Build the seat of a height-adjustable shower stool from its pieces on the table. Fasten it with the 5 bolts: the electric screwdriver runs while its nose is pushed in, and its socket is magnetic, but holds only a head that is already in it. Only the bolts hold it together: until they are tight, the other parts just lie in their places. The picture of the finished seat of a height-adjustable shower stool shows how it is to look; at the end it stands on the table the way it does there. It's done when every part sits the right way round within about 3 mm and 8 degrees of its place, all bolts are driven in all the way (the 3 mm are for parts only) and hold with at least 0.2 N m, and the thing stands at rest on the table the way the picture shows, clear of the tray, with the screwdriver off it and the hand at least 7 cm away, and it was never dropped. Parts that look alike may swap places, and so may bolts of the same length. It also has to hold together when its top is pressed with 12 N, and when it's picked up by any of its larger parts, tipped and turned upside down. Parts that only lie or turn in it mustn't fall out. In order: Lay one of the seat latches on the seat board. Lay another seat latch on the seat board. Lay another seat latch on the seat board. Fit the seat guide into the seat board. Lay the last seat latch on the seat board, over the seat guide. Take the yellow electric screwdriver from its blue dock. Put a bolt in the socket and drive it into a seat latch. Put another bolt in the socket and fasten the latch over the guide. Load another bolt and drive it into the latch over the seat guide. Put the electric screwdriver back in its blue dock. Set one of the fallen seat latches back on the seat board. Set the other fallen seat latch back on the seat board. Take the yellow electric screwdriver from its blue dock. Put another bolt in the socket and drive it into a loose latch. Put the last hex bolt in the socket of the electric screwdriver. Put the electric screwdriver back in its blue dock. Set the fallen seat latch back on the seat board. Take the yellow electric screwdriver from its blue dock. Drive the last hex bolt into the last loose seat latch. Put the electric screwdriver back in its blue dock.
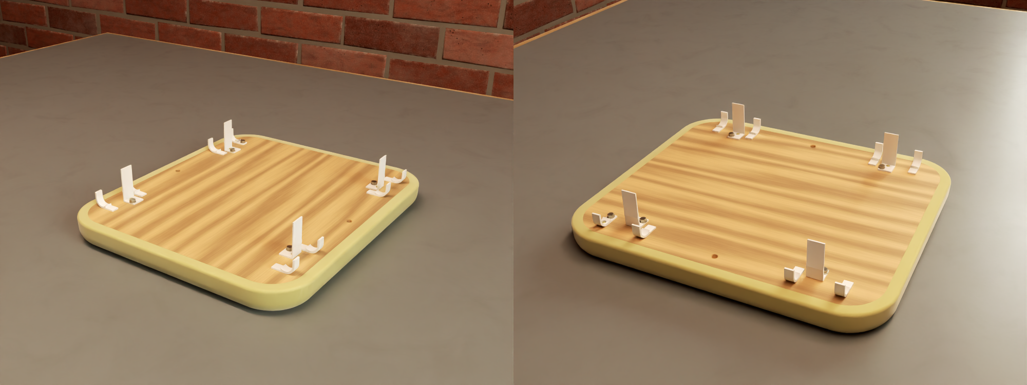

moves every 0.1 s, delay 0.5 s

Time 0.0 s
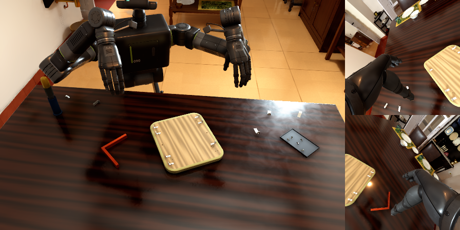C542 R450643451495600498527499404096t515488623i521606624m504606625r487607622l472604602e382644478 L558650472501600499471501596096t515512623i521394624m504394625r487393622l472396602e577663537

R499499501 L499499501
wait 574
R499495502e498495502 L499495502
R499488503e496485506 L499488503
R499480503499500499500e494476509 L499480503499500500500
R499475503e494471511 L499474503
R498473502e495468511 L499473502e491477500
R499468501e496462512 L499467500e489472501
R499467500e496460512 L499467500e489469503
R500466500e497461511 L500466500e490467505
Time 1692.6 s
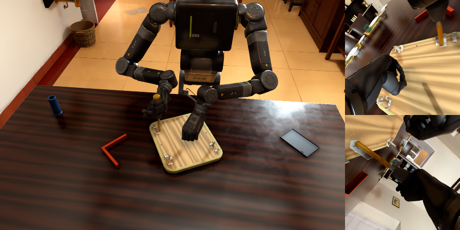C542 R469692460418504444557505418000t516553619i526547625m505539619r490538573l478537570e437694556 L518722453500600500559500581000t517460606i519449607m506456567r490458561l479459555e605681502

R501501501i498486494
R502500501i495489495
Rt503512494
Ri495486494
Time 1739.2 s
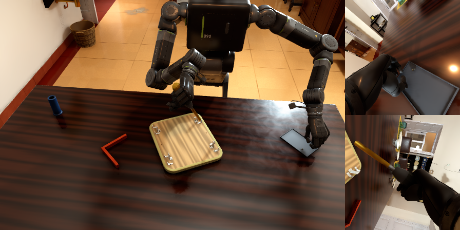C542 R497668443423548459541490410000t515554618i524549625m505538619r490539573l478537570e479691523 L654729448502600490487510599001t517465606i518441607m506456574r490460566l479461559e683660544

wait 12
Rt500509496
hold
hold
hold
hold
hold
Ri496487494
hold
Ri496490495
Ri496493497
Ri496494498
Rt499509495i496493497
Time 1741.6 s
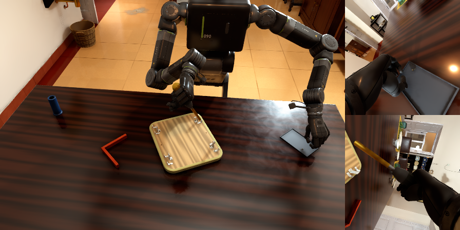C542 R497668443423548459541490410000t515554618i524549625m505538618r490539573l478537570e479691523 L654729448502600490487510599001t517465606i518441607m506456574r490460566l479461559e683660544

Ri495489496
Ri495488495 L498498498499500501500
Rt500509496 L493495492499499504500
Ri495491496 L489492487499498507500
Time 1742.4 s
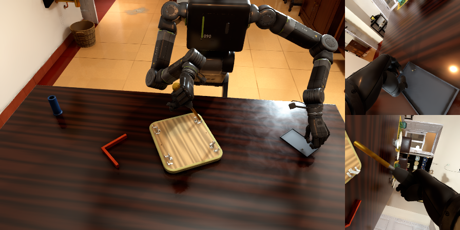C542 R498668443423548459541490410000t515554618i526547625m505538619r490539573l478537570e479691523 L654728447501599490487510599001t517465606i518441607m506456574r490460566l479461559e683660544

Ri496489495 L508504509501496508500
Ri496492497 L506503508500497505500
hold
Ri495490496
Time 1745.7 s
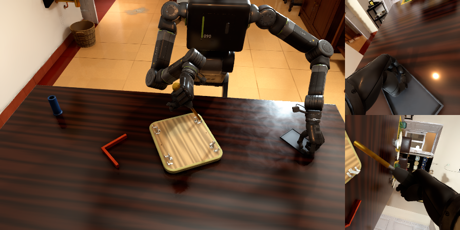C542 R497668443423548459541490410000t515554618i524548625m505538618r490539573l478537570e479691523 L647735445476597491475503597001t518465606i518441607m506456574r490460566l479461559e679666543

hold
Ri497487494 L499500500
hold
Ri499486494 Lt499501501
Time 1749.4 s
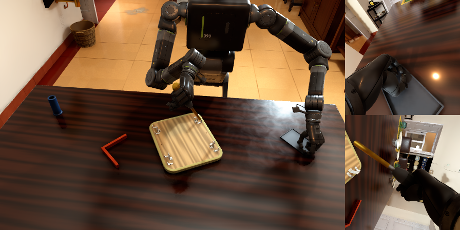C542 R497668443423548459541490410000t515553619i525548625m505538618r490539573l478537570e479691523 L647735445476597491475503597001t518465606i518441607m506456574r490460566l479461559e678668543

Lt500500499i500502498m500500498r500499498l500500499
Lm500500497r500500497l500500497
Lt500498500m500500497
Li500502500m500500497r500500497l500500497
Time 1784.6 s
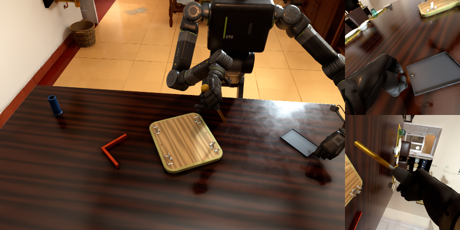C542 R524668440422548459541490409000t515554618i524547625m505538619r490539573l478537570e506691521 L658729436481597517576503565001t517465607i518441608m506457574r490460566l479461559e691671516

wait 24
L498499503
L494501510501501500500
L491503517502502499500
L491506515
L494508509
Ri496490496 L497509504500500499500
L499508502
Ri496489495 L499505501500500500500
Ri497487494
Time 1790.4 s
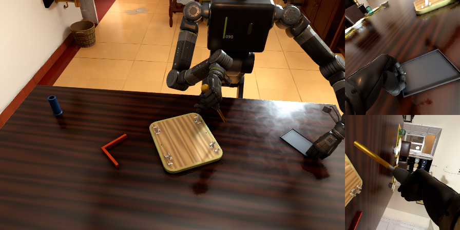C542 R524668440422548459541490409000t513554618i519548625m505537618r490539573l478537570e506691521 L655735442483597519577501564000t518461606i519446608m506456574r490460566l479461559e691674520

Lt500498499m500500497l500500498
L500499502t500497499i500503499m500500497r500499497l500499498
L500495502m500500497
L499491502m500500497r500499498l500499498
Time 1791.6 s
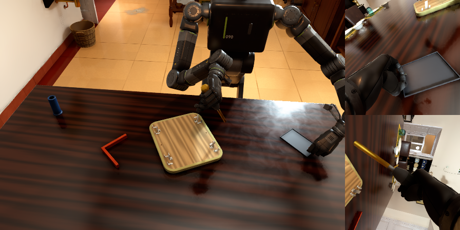C542 R524668440422548459541490409000t513554618i519548625m505537618r490539573l478537570e506691521 L655732442483597519577501564000t518461606i520449608m507455565r490458558l478459553e692673520

hold
hold
Rt501511495
hold
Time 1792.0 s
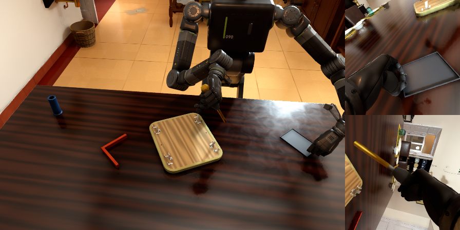C542 R524668440422548459541490409000t513554618i519548625m505537618r490539573l478537570e506691521 L654731442483597519577501564000t518461606i520449608m507455564r490458558l478459552e692673520

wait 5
R508501499e500497496 L492496501502498502500
R521506496e502493491 L481493501505496505500
R530511494500500500500t500510495 L469490501508493509500
R532514493 L462488501510491511500
R527516496501499500500 L458487502511490512500
R516515499 L459488503511490512500
R507511502 L458488504511490512500
L457488503511489512500
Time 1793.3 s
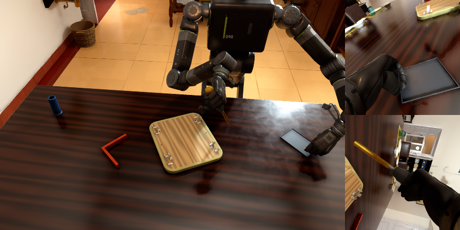C542 R529670439422548459541489409000t513554618i519548625m505537618r490539573l478537570e506689519 L649730442478595523574501567000t518461606i520449608m507455564r490458558l478459552e691674520

L458488503511489512500e491509499
L459488503511490513500
L460487503511490513500
Rt499510495 L460487503510489512500
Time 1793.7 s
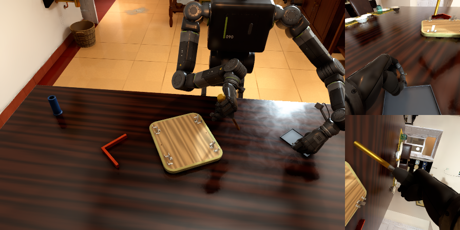C542 R539677437422547459542491410000t513554618i519548625m505537618r490539573l478537570e512690518 L632725443458584533564501577000t518461606i520449608m507455564r490458558l478459552e687677518

L459487503511489512500
L459488503511490512500
L458488503511490513500
L459488504511490512500e487510502
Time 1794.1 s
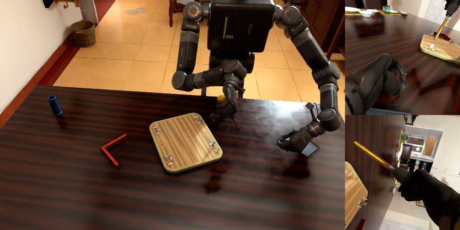C542 R539677437422548459542491410000t513554618i519548625m505537618r490539573l478537570e513691519 L614720444438569538551498586000t518461606i520449608m507455564r490458558l478459552e683681518

L458487505511490512500
R500498501 L459488504510490512500
L465491503509491510500
L474494502506494507500
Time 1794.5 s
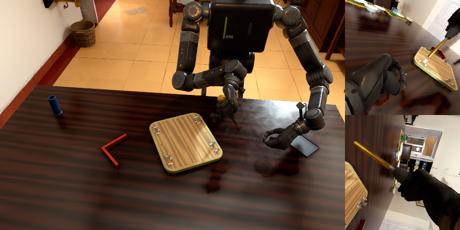C542 R539677437422548459542490410000t512554618i519548625m505537618r490539573l478537570e513691519 L596715445422550537538492592000t518461606i520449608m507455564r490458558l478459552e677686519

Rt498510495 L484497502503496504500t501496498
hold
L499498501
L500498501500500500500
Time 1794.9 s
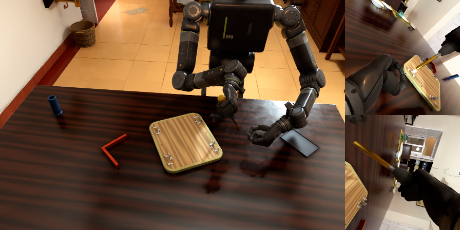C542 R539677437422548459542491410000t512554618i519548625m505537618r490539573l478537570e513691519 L578710446410530531527483595000t518461606i520449608m507455564r490458558l478459552e671691519

hold
hold
hold
hold
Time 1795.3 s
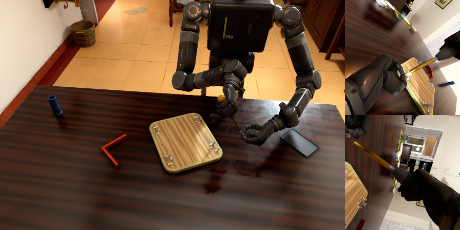C542 R539677437422548459542490410000t512554618i519548625m505537618r490539573l478537570e513691519 L573708447407524528523480595000t518461606i520449608m507455564r490458558l478459552e667693520

hold
Rt497510495
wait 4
Rt497509495
hold
hold
Rt496509495
hold
Ri500486494
hold
Ri499487494
Ri499489495
Ri498493497
Ri498498499
Ri499495498
Ri498494498
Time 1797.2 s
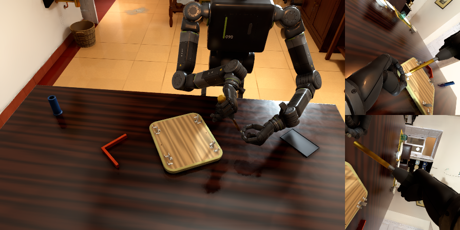C542 R539677437422548459542490410000t513553618i521548625m505537618r490539573l478537570e513691519 L573708447407524528523479595000t518461606i520449608m507455564r490458558l478459552e667693520

Rt494508496
Ri497494498
Ri497492497
hold
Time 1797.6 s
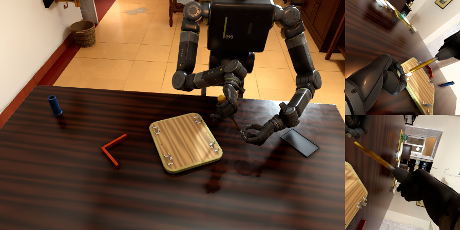C542 R539677437422548459542490410000t514554618i524547625m505538618r490539573l478537570e513691519 L573708447407524528523479595000t518461606i520449608m507455564r490458558l478459552e667693520

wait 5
Rt495508496
hold
hold
hold
hold
Lt502496498
Ri497491496
hold
Ri497493497
Ri497496498
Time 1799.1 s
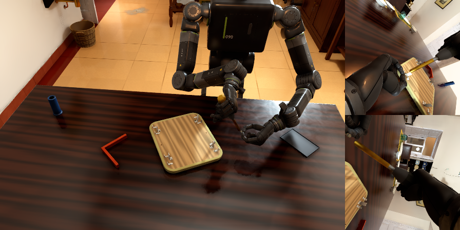C542 R539677437422548459542490410000t514554618i525549625m505538618r490539573l478537570e513691519 L573708447407524528523479595000t518461606i520449608m507455564r490458558l478459552e667693520

Rt496508495
Ri497494498
Rt496508496i498493497
Ri497492497
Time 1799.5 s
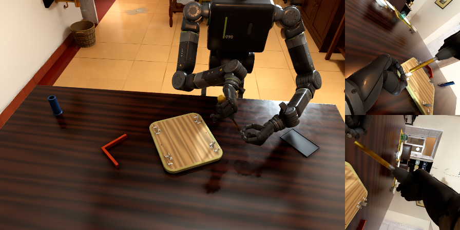C542 R539677437422548459542490410000t514554618i525546624m505538618r490539573l478537570e513691519 L573708447407524528523479595000t519461606i520449607m507455564r490458558l478459552e667693520

Lt500496498
Ri497492497 L498498501
Ri497490495 L495495501
L494494501
Ri497491496 L496495501
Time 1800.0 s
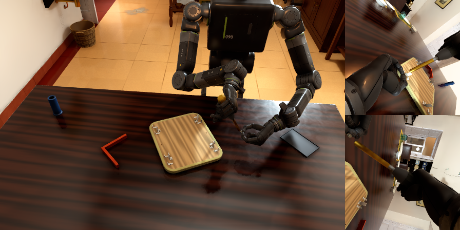C542 R539677437422548459542490410000t514554618i524548625m505538618r490539573l478537570e513691519 L573708447407524528523479595000t519461606i520449607m507455564r490458558l478459552e667693520

Ri498493497 L498498501
hold
hold
L500498501
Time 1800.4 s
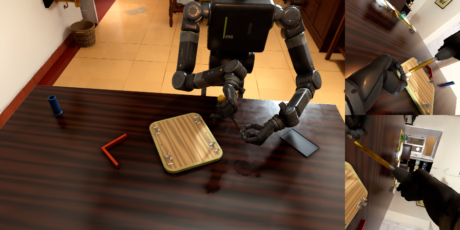C542 R539677437422548459542490410000t514554618i523548625m505538618r490539573l478537570e513691519 L572708447407524528523479595000t519461606i520449607m507455564r490458558l478459552e667693519

Ri498494498
L499498501
L497497501
Ri496491496 L497495501
L498495501
L499496501
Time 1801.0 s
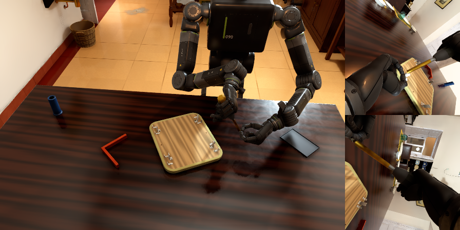C542 R539677437422548459542490410000t514554618i524547624m505538618r490539573l478537570e513691519 L571707446407524528523479595000t519461606i520449607m507455564r490458558l478459552e667693519

Rt497509495 L499497501
hold
L499498501
hold
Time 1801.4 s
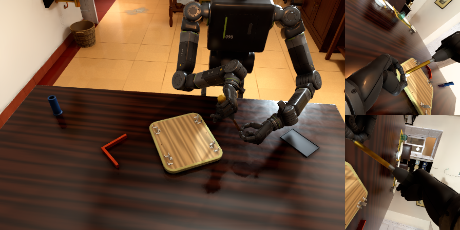C542 R539677437422548459542490410000t514554618i524548625m505538618r490539573l478537570e513691519 L570706446407524528523479595000t519461606i520449608m507455564r490458558l478459552e667693518

hold
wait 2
L499498501t501492496i501508495m500500501l501500501
Ri497492497 L498496501t503484491i503514490r500500501
L498495501t504478485i504520484r500499500
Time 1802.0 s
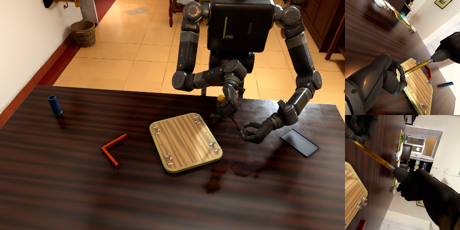C542 R539677437422548459542490410000t514554618i524547625m505538618r490539573l478537570e513691519 L570705446407524528523479595000t518461606i520448608m507455564r490458558l478459552e667693518

Ri497491496 L497494501i504520483m500500499r500499499l500499499
Rt497508496i497489495 L496494501t504478484i505521483r500499498
Ri497490496 L496493501500500500500m500500498
Rt497509496i497493497 L497493501l500500499
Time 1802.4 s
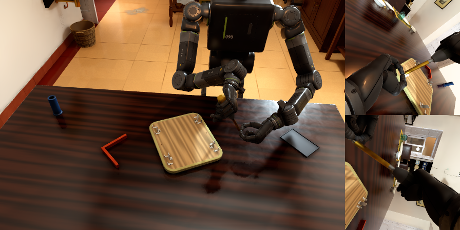C542 R539677437423548459542490410000t514554618i524547625m505538618r490539573l478537570e513691519 L570705446407524528523479595000t518461606i520448608m507455565r490458558l478459552e667693518

L497494501
Ri497490495 L497494500
Ri497489495
Lm500499500
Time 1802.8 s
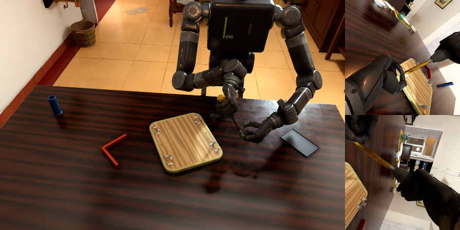C542 R539677437423548459542490410000t514554618i524547624m505538618r490539573l478537570e513691518 L570704447407524528523479595000t517460606i519448608m507455564r490457557l478458552e667692518

Rt498510495i496491496 L498495499r500500499
hold
hold
hold
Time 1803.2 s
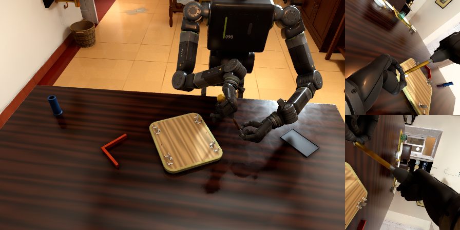C542 R539677437423549459542490410000t514554619i525549625m505538618r490539573l478537570e513691518 L569704447407524528523479595000t517460606i519448608m507456563r490457556l478458551e667692518

Lt505478484
hold
hold
hold
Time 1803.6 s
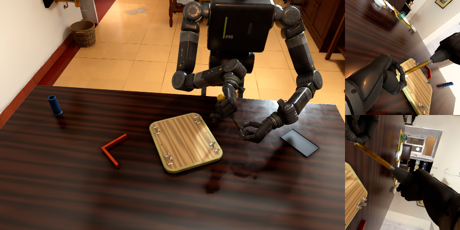C542 R539677437423549459542490410000t514554618i524547624m505538619r490539573l478537570e513691518 L569704446407524528523479595000t517460606i519448608m507455563r490457556l478458551e667692517

hold
Lt505480486i505519484
L498497501t504484490i504515488m500500499
L498499502t503489493i503512492
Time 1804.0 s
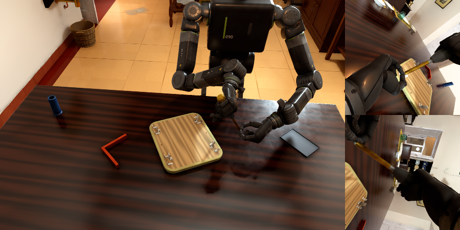C542 R539677437423549459542490410000t514554618i523547624m505538619r490539573l478537570e513691518 L570704446407524528523479595000t517460606i519448608m507455563r490457556l478458551e667692517

L498500502t503492495i502509494
L499500501t502493496i501507495
L499501500t502495497i501505496
L499502501t502496498i501505497
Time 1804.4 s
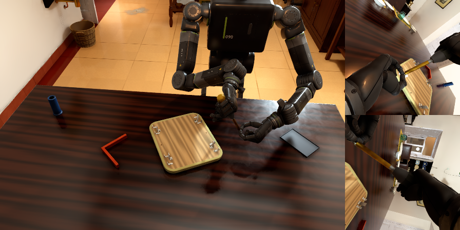C542 R539677437423549459542490410000t514554618i524547624m505538619r490539573l478537570e513691518 L570704446407524528523479595000t517460606i519449608m507455563r490457556l478458551e667692517

L500503501i501504497m500500501
L502505501i501503498r500500501
L504508502t501497498m500501502l501500501
L504509503m500501503r500501502l501501502
